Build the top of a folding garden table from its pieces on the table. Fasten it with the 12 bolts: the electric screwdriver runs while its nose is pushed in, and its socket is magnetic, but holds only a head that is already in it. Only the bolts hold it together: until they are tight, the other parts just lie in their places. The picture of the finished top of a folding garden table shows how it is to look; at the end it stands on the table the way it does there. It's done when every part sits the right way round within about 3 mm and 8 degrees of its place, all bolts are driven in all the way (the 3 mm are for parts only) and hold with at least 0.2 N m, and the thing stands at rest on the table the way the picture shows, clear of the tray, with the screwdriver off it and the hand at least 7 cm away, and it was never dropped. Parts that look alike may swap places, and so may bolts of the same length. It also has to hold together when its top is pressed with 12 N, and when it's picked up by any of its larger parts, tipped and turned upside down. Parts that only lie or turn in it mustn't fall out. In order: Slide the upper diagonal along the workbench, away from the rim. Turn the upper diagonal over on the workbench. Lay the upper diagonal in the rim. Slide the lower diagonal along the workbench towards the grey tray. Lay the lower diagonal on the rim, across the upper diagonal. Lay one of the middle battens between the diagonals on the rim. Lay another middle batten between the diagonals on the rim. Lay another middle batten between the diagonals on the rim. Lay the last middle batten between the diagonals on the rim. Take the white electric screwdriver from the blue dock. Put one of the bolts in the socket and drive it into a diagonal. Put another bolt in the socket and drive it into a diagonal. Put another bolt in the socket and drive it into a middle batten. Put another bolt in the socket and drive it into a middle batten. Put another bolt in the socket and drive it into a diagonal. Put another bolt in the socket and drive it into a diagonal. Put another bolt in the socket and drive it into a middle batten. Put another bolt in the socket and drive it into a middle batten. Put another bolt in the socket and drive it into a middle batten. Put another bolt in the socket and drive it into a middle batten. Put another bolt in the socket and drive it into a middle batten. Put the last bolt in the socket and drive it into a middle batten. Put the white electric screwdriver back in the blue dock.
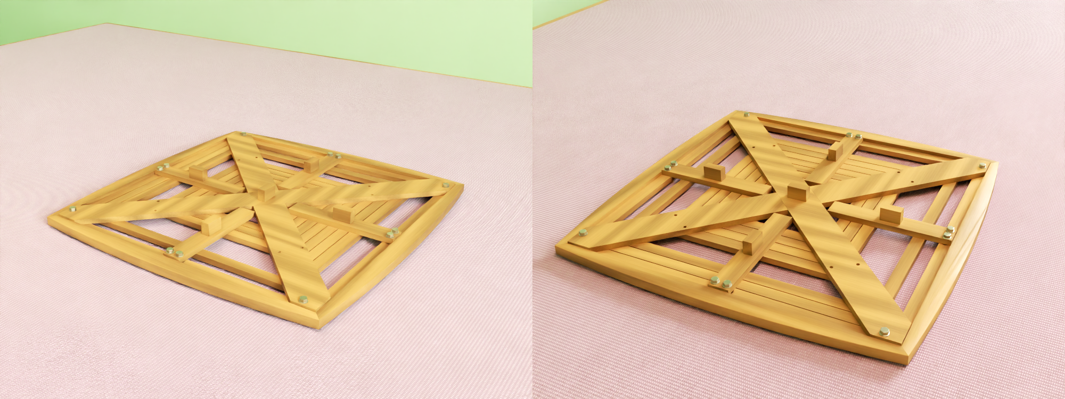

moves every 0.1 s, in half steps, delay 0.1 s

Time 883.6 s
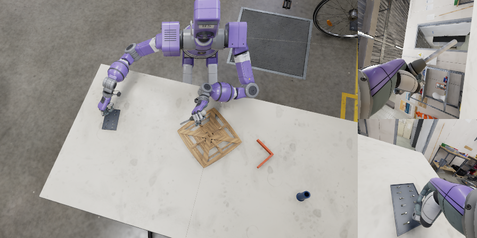C566 R373911444514598485426500432000t517536606i518558608m506544574r490540566e415875537 L520853394528531409565563541000t535438604i520464569m506465569r491468564e594874460

R520518481499490502500
R529526472499486502500
R528530474500486500500
R518528482500490500500
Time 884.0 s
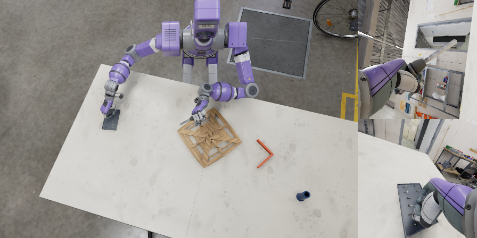C566 R378916440515598486432499426001t517535606i518558608m506544574r490540566e415876534 L520853394528531409565563541000t535438604i520464569m505465569r491468564e594874460

R508524493 Lm500491491
R503516499
R500508500
R500502500
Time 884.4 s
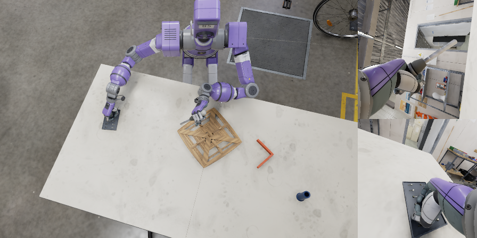C566 R379920439515598486434499425001t517535606i518558608m506544574r490540566e416877534 L520853394528531409565563541000t535438604i520464569m505465569r491468564e594874460

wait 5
R500502500t500500501
hold
R500504500t500501501i500499500 Lm501491491
Rt500501500 Li501489489
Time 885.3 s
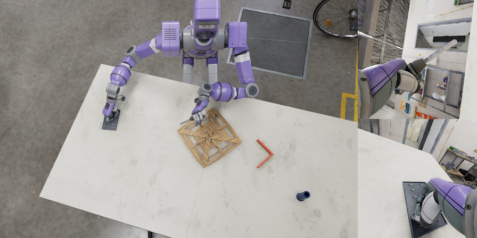C566 R379920439515598486434499425001t518535606i518558608m506544574r490540566e416877534 L520853394528531409565563541000t535438604i520464569m505465569r491468564e594874460

Rt500503498i500497498m500500498r500500498
R500498500t501504498i501496498m500500497r500500497
Rm500500497
R500504500t500502499m500500497r500500497
